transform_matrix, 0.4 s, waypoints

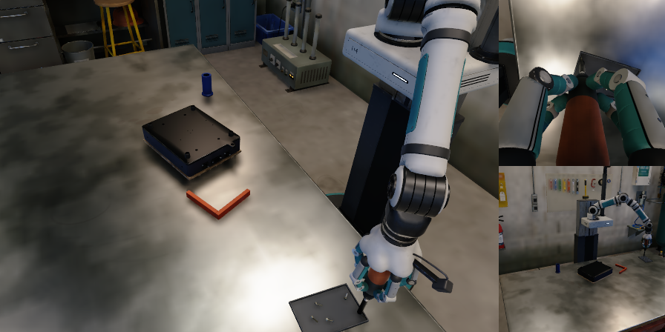R 465 480 134, 0 0 -100, 73 -68 1, 31, tips 0 -21 146, 21 -6 146, 14 20 146, -14 20 145, -22 -6 146. Base. Camera 874 729 773, -34 -68 -65, -90 43 2
matrix: 0.680 0.733 0.005 0.465 0.733 -0.680 -0.003 0.480 0.001 0.005 -1.000 0.134; gripper: 0.031; thumb: 0.000 -0.021 0.146; index: 0.021 -0.006 0.146; middle: 0.014 0.020 0.146; ring: -0.014 0.020 0.145; little: -0.022 -0.006 0.146
base: 0.000 0.000 0.000

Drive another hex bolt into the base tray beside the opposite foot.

matrix: 0.754 0.657 0.008 0.460 0.657 -0.754 0.002 0.485 0.007 0.003 -1.000 0.136; gripper: 0.016; thumb: -0.001 -0.006 0.138; index: -0.003 0.010 0.129; middle: -0.009 -0.006 0.123; ring: 0.010 -0.004 0.122; little: 0.004 0.005 0.129
